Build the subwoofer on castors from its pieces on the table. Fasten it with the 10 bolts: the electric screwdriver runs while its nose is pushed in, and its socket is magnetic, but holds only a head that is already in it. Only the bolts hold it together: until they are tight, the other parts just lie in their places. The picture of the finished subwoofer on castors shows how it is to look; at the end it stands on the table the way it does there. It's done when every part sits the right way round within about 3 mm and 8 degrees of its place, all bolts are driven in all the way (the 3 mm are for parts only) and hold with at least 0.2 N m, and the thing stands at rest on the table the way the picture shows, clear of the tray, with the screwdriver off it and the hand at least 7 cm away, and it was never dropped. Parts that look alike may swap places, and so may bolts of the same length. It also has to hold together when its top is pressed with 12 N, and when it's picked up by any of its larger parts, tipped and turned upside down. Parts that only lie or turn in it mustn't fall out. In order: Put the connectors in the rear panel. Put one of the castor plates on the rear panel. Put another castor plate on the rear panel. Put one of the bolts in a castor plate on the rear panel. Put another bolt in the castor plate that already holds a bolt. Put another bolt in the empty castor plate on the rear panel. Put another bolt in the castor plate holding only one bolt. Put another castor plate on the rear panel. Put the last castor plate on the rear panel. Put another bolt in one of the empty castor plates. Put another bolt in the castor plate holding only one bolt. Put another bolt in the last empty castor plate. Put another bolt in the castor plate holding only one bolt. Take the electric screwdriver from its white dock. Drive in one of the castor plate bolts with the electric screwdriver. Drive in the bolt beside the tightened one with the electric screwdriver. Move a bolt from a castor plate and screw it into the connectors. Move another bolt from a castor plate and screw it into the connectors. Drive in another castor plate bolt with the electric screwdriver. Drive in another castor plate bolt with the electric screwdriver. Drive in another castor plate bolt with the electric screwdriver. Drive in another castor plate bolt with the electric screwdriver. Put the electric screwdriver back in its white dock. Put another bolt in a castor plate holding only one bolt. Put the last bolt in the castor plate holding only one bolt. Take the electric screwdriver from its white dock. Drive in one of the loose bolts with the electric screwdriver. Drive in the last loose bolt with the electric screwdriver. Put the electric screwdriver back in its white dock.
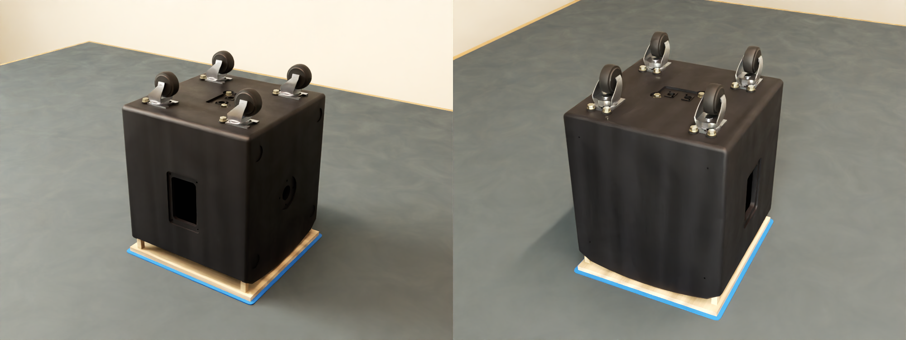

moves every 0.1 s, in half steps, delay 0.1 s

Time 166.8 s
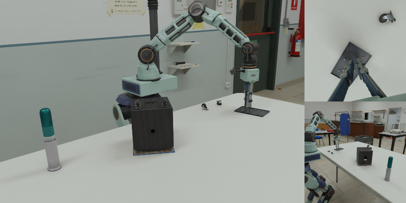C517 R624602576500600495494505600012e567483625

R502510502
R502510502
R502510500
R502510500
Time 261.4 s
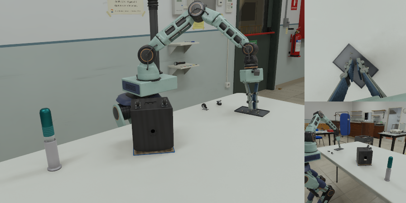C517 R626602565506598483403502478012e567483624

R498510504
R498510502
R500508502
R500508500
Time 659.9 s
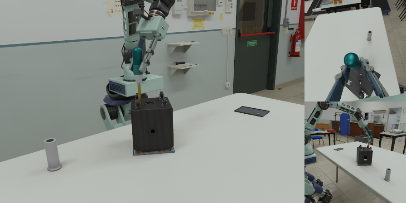C517 R489532478465582455422501563035e479461588

hold
R500510498
hold
hold
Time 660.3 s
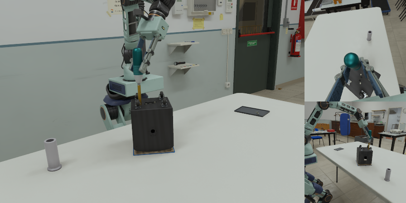C517 R489532478465582455422501563035e479461588

hold
R500510500
hold
R500510498
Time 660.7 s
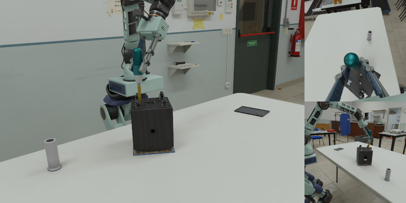C517 R489532478465582454422501563035e479461588

hold
hold
hold
hold
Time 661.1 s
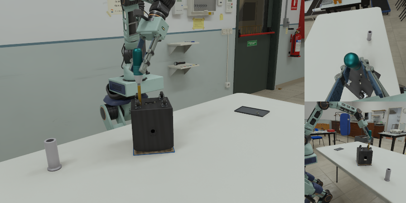C517 R489532478465582455422501563035e479461588

hold
R500510500
hold
hold
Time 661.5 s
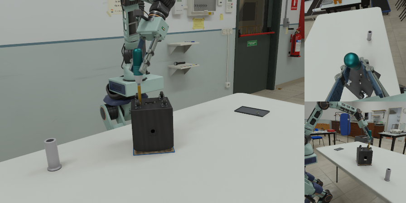C517 R489533478465582454422501563035e479461588

R500510498
hold
hold
hold
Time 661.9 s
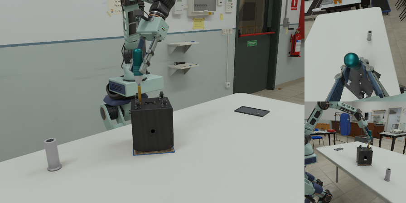C517 R489533478465582455422501563035e479461588

R500510500
hold
hold
R500510498
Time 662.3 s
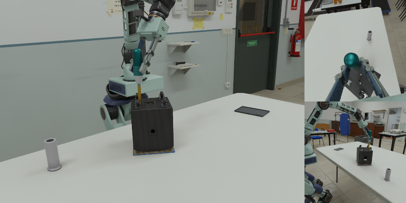C517 R489533478465582454422501563035e479461588

hold
hold
hold
hold
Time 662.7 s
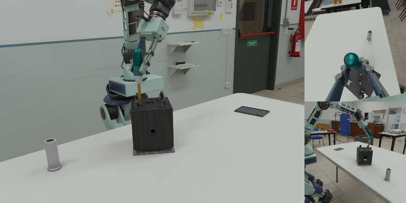C517 R489533478465582455422501563035e479461588

hold
hold
hold
hold
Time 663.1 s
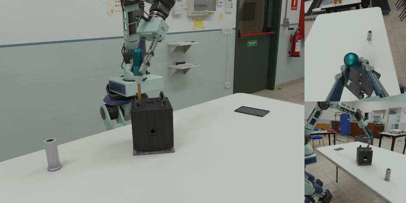C517 R489533478465582455422501563035e479461588

hold
hold
hold
hold
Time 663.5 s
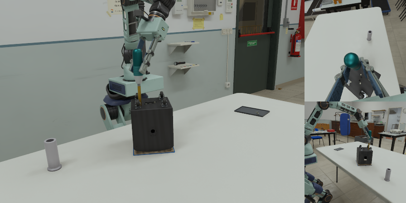C517 R489533478465582455422501563035e479461588

hold
hold
R500502500
R500488500
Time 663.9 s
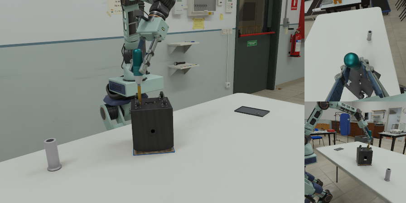C517 R489533478465582455422501563035e479461588

R496478498
R488472499
R480472499
R482494499
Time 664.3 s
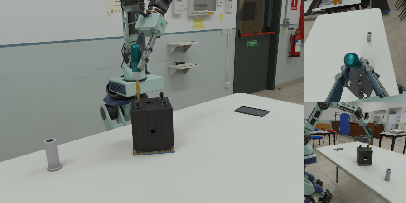C517 R487529477465582455422501563035e478461588

R488504499
hold
hold
hold
R500498500
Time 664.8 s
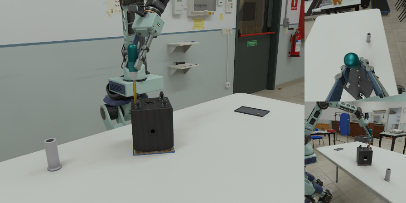C517 R485529477465582455422501563035e477461589

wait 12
R500498502
R500502506
R500504506
R500504504
R500504502
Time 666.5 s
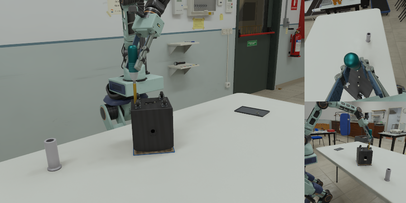C517 R485530478465582455422501563035e477460590

R500504500
R500504500
R498500500
R498500498
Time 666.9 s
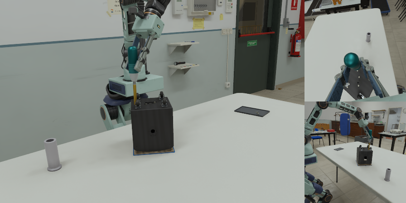C517 R485531478465582455422501563035e477460589

R496500496
R498500496
hold
R502502498
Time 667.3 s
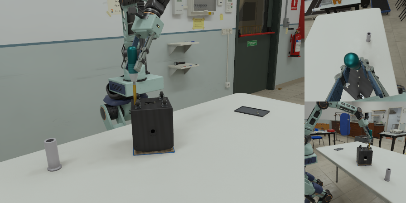C517 R484531477465582455422501563035e477461589

R504502500
R504502500
R504500502
hold
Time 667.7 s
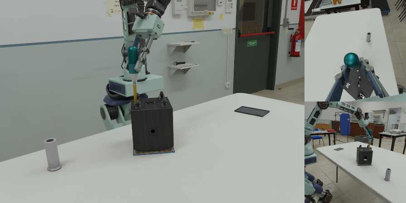C517 R485531477465582455422501563035e477461589

R502500502
R500498504
R498496504
hold
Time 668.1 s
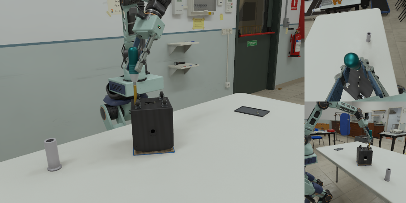C517 R485531477465582455422501563035e477461589

R496498500
R498498498
R500498498
hold
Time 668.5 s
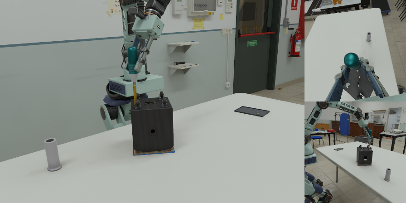C517 R485531477465582455422502563035e477461589

R502498502
R500500502
hold
R500500500
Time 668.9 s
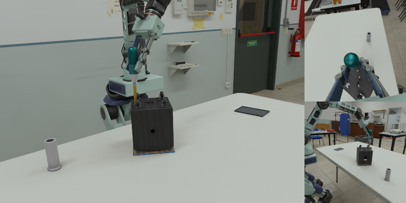C517 R485531477465582455422501563035e477461589

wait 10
R500502500
R500504500
R500506500
R500510500
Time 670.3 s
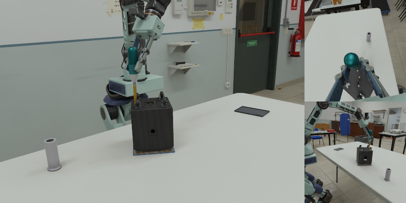C517 R485531477465582455422501563035e477461589

R500510500
R500512500
hold
R498510498
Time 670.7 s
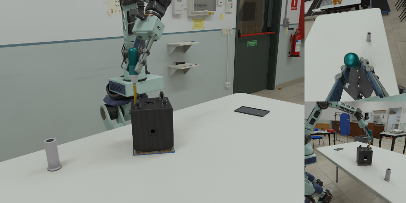C517 R485532478465582454422501563035e477461589

R498510498
hold
hold
R500510498
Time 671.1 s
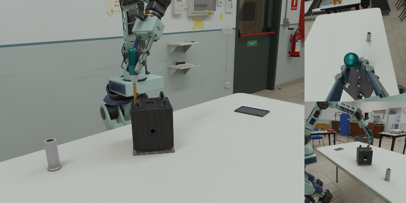C517 R485532477465582455422501563035e477461589

hold
hold
R500512498
hold
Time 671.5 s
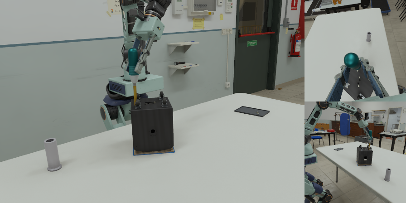C517 R485532477465582455422501563035e477461589

hold
hold
R500510500
hold
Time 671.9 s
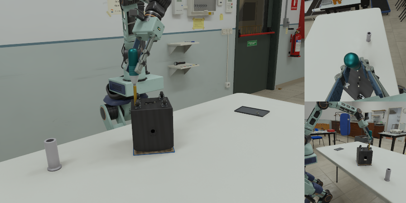C517 R485532477465582455422501563035e477461588

hold
hold
hold
hold
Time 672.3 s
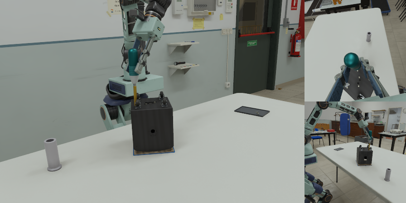C517 R485533478465582454422501563035e477461589

R500510500
R500512500
hold
hold
